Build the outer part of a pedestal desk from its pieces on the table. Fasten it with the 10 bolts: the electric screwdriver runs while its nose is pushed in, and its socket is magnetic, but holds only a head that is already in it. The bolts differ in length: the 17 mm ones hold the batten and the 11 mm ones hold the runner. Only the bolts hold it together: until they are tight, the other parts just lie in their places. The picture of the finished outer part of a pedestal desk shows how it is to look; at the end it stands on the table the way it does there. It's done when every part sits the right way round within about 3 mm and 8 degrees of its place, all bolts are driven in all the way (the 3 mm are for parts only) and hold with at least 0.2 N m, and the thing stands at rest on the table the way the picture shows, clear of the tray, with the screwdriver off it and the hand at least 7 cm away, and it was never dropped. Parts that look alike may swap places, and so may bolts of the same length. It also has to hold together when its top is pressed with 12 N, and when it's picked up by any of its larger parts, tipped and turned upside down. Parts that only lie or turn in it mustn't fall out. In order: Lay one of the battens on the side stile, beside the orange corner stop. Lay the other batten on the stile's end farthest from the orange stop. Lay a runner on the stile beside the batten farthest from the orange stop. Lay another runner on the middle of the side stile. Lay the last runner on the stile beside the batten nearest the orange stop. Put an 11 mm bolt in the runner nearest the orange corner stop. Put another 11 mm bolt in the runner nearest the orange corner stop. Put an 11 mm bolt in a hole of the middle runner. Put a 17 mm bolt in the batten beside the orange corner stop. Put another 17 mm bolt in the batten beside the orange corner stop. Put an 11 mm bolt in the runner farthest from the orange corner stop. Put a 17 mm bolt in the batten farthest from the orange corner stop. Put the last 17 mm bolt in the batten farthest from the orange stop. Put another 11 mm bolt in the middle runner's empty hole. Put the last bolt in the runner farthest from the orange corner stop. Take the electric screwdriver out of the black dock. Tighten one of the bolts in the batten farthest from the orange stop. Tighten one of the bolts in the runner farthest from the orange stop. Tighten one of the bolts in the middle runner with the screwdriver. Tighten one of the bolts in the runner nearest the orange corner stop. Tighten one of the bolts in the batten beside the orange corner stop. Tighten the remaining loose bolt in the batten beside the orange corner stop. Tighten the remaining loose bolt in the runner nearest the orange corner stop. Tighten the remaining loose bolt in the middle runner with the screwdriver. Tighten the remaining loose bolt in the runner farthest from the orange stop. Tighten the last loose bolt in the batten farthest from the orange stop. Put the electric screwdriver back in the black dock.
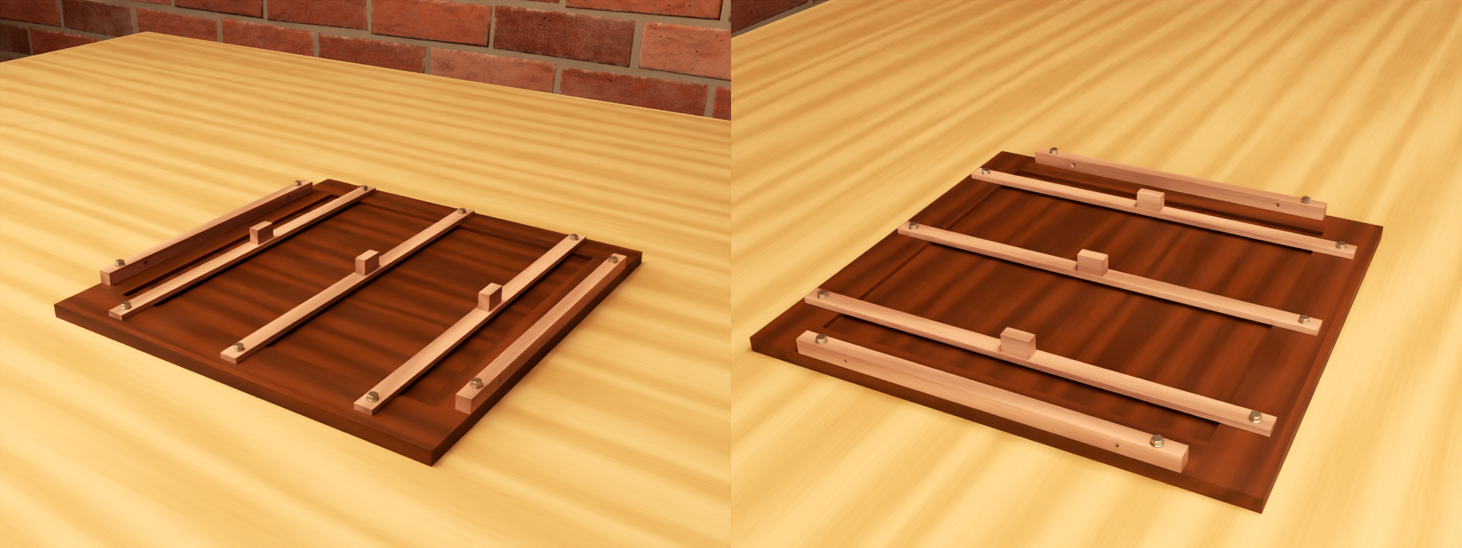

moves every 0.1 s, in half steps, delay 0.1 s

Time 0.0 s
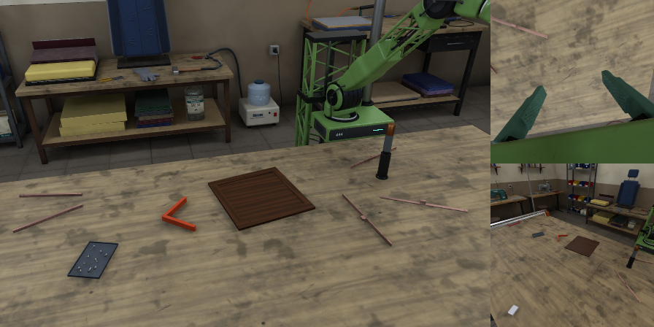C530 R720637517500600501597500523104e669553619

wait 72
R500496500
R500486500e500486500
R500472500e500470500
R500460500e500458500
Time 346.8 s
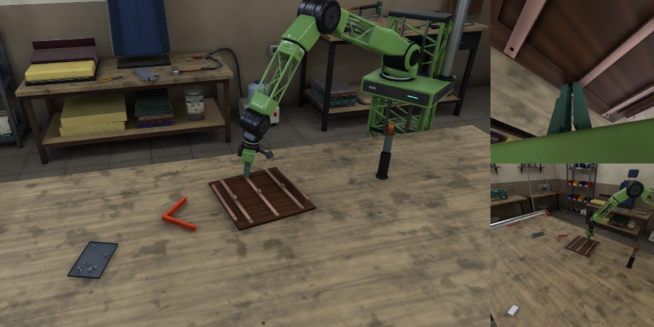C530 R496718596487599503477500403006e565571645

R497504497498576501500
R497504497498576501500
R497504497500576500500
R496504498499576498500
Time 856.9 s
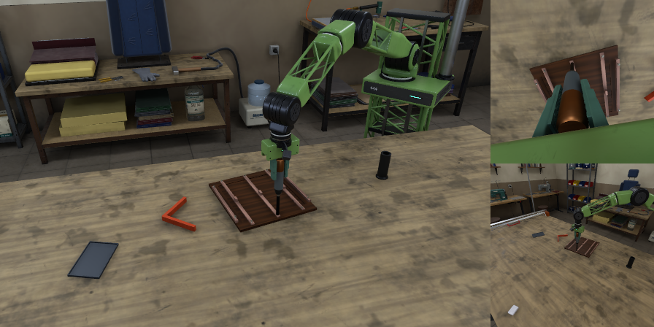C530 R523679532500600500408500460030e589577618

R495504504497500497500
R492504507495500494500
R488504511492500494500
R486506515489500491500
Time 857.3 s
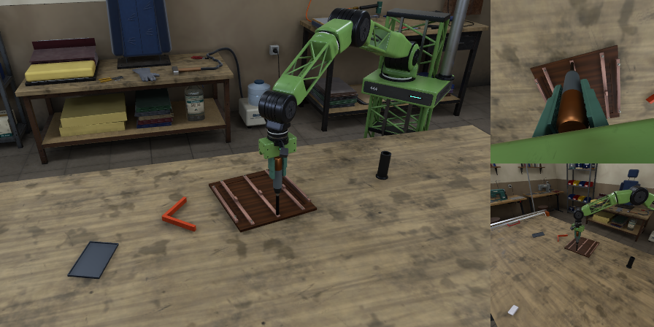C530 R522679533504600496409502460030e587576620

R485506516489500491500
R485508516489502491500
R485508516489500491500
R483508517488500489500
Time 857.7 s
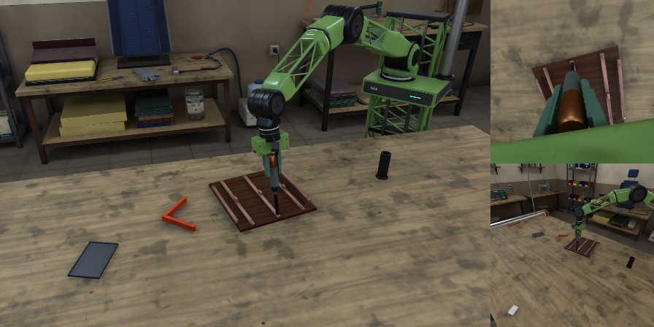C530 R519679536512598487409506460030e582574625

R483510517489500488500
R483510517491500489500
R483510517491500489500
R485510516492500491500
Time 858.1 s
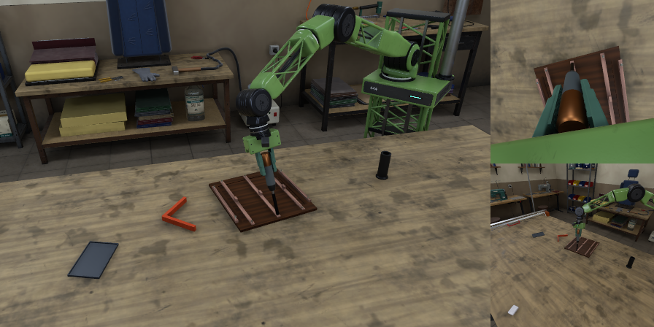C530 R516680539522595476410511459030e576574630

R486508515493500492500
R489500512496500495500
R492490509499502498500
R495478507500500500500
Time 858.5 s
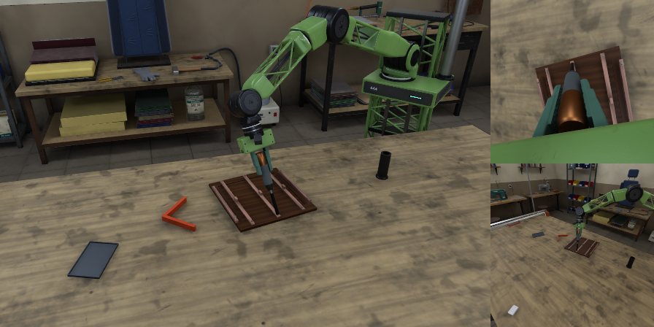C530 R513681542528591470410514458030e571576634

R498468504
R498470501
R499476498
R499486498
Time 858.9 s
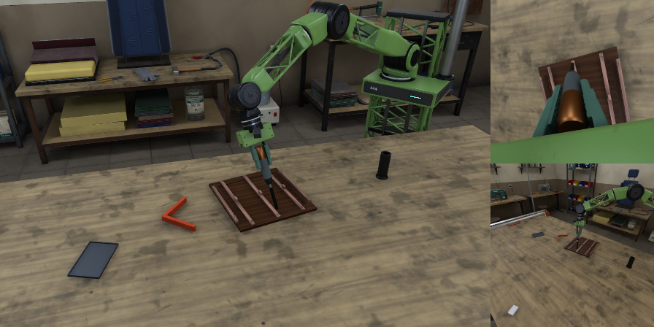C530 R513675542528591470410514458030e572573635

hold
hold
hold
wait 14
R500490500
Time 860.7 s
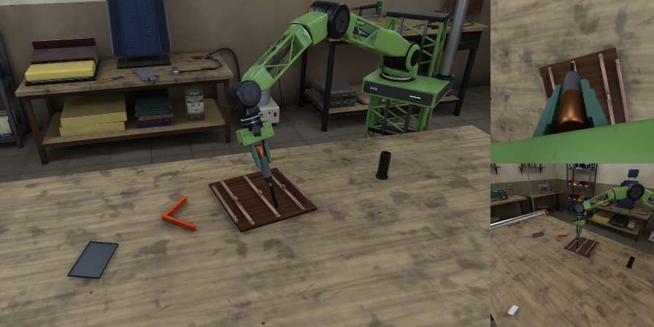C530 R513674542528591470410514458030e572572636

R500478500
R500466500
R498464501
R498470501
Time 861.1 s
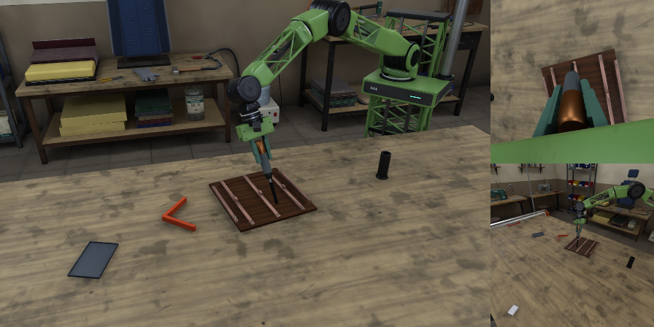C530 R513669542528591470410514458030e572571636

hold
hold
R500498500
hold
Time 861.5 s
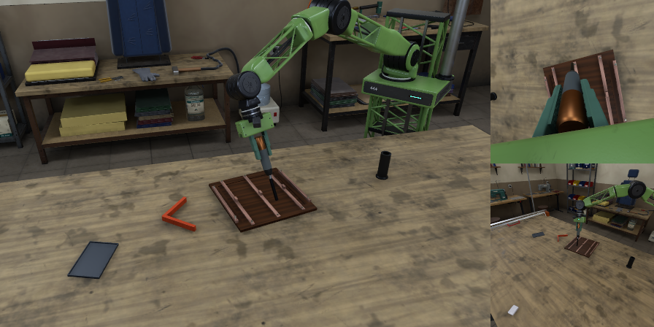C530 R513667542528591470410514458030e573569637

B501499500
B508493500
B520484500
B532474500
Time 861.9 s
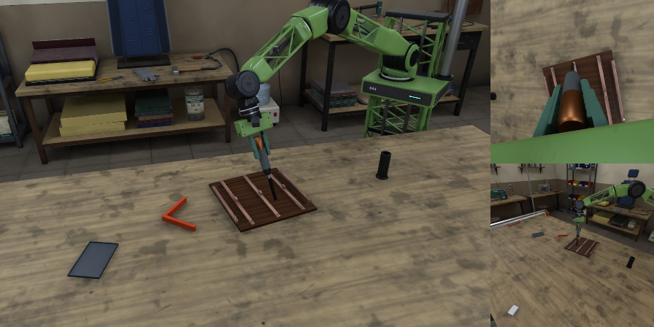C530 R510666542528591470410514458030e571569636

B539468500
B540468500
B535472500
B525479500
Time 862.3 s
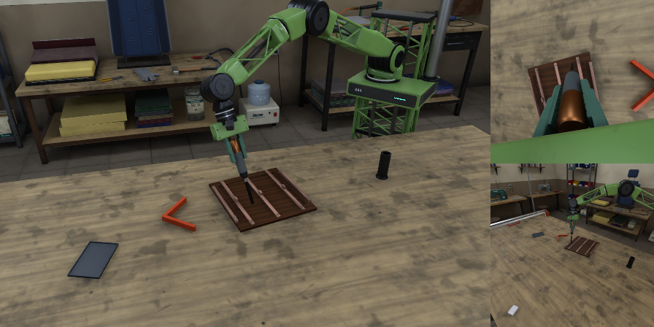C530 R490667537528591470410514458030e552569632

B512490500
hold
hold
hold
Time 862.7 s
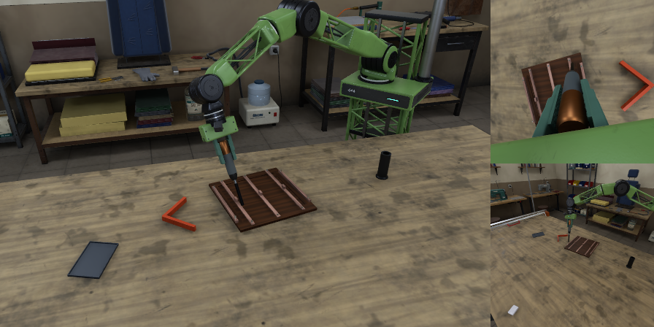C530 R484666535528591470410514458030e544569630

hold
hold
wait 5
R502498499
R506500495503500503500
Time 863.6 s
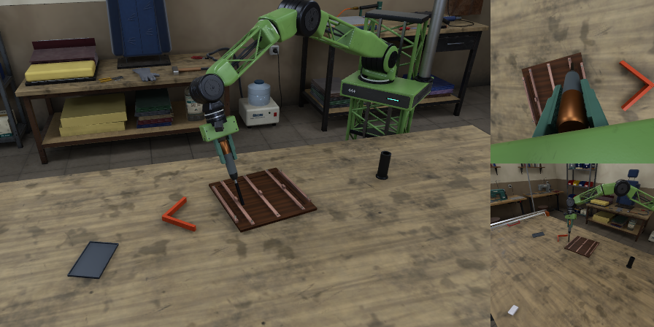C530 R484666535528591470410514458030e544569630

R513502491508500506500
R524502482513500512500
R533504474517500517500
R540504467520500520500
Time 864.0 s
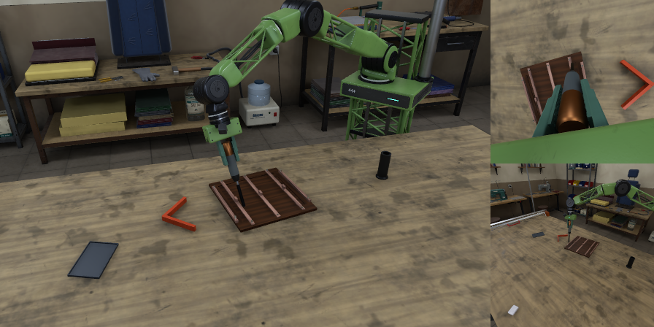C530 R486667533524594475410512459030e547568627

R542506466521500521500
R543508467521500521500
R540508470520500520500
R530510476516500515500
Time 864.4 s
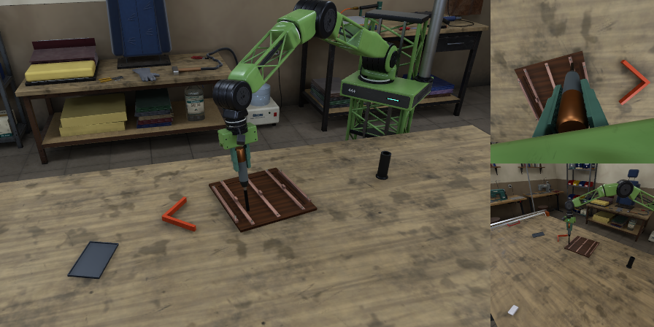C530 R495669527510599490409505460030e558568617

R520512483511500509500
R511512491505500506500
R505510496
hold
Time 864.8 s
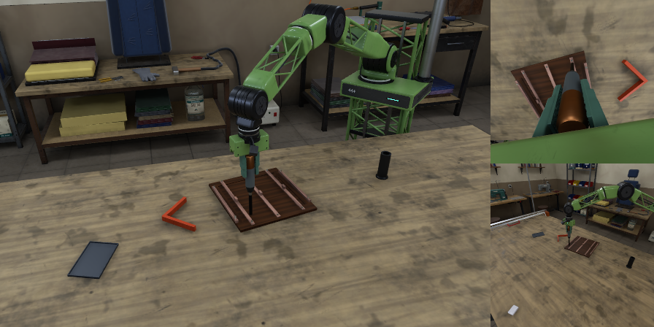C530 R500671523502600499408501460030e563571612

hold
hold
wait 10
R502500499
R505506493
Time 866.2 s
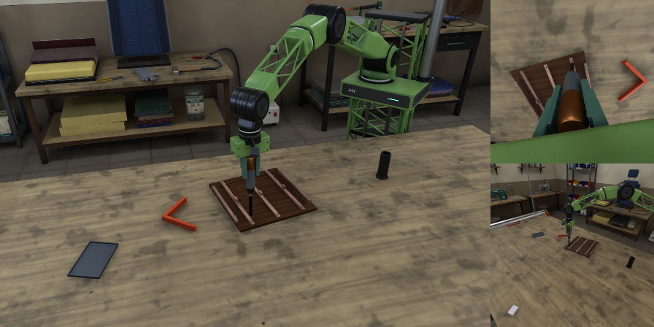C530 R500672523501600499408501460030e564571611

R508512491
R505514493
R502510499
R500508500
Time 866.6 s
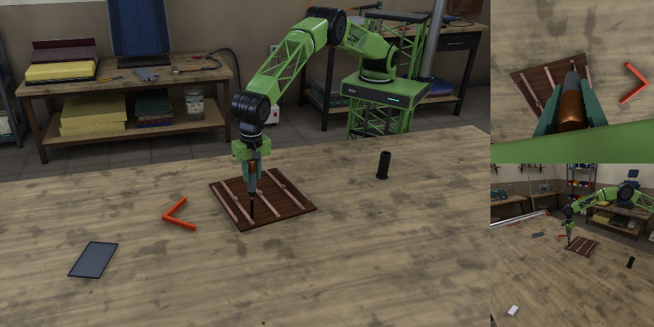C530 R501675521501600499408501460030e564573610

R502508499
R500510500
R500510500
R500510500
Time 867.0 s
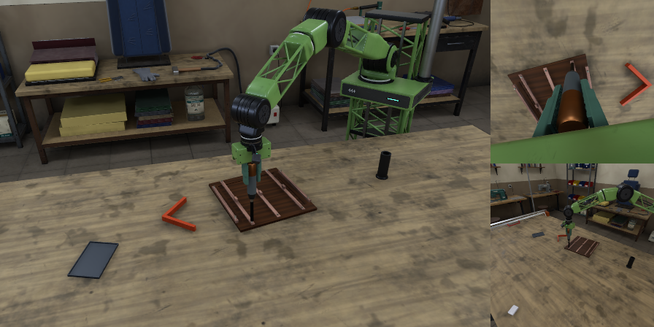C530 R501677521501600499408500460030e564574610

R500510500
hold
R501508502
R503510500
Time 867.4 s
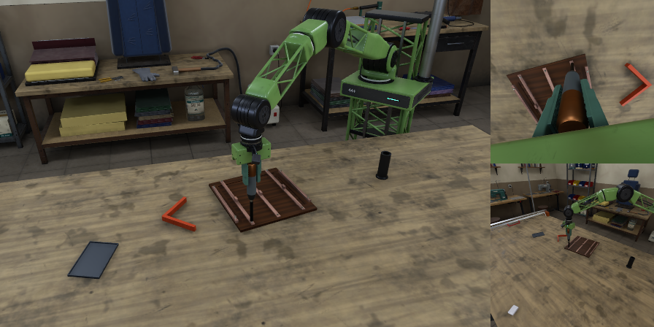C530 R501677521501600499408500460030e564574610

hold
R500510500
hold
hold
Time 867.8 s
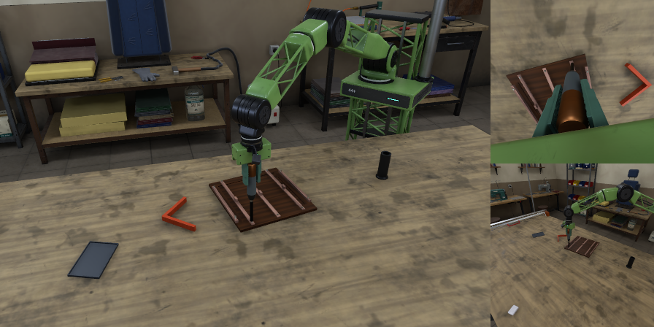C530 R501677521500600499408500460030e564574610

R502510499
hold
R500510500
hold
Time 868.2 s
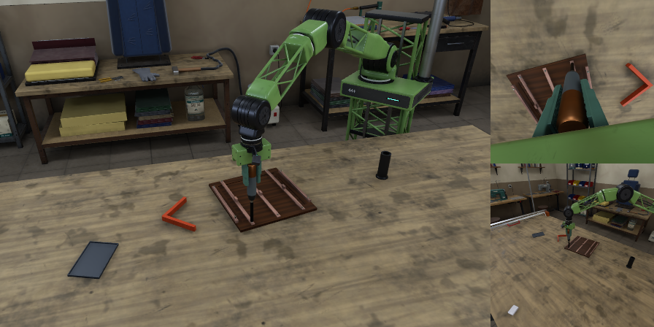C530 R501678521501600499408500460030e564575610

R500510500
hold
R500510500
hold
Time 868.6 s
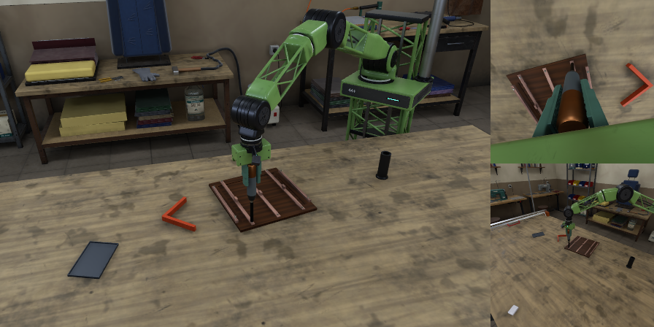C530 R501678521501600499408500460030e564575610

R502512499
hold
hold
hold
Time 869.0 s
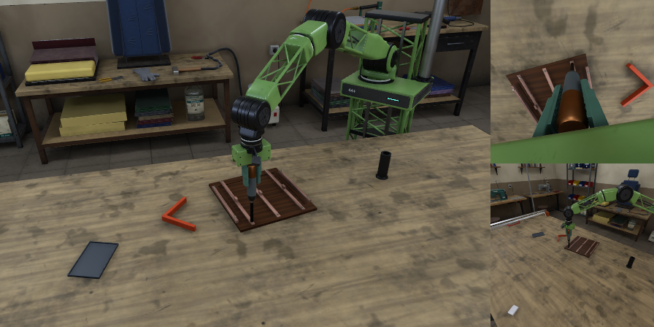C530 R501678521501600499408500460030e564575609

hold
R500510500
hold
R500512500
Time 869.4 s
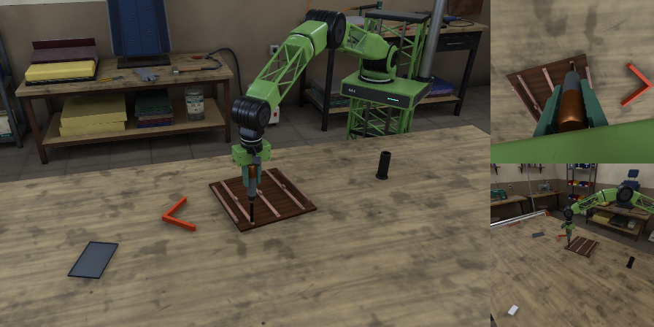C530 R501678521501600499408500460030e564575609

hold
hold
hold
hold
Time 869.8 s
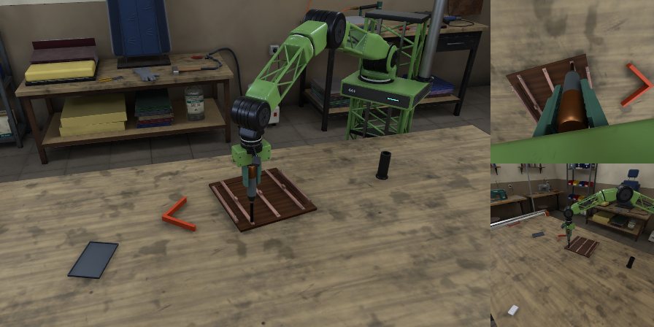C530 R501679521501600499408500460030e564575609

hold
hold
R501512502
hold
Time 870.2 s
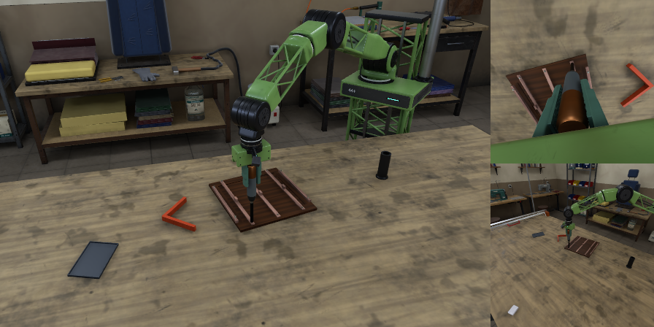C530 R501679521501600499408500460030e564575609

R500510500
hold
hold
hold
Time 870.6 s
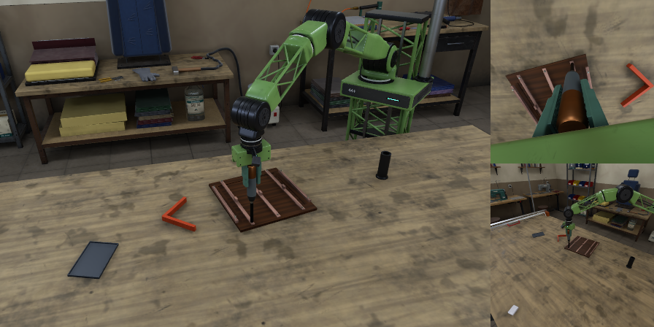C530 R501679521501600499408500460030e564575610

hold
R502512499
hold
hold
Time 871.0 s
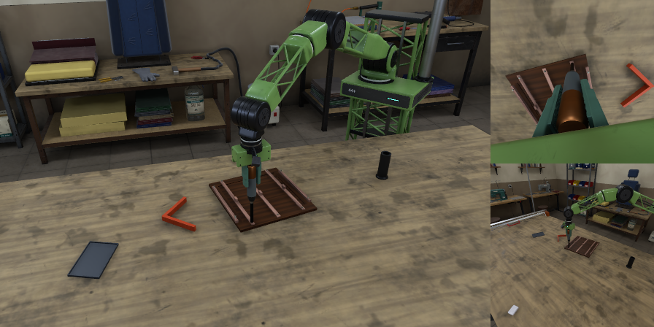C530 R501679521501600499408500460030e564576609

hold
hold
R500512500
hold
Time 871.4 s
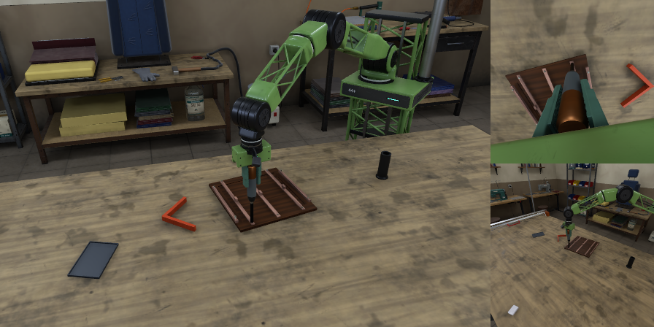C530 R501679521501600499409500459030e564576609

hold
hold
hold
hold
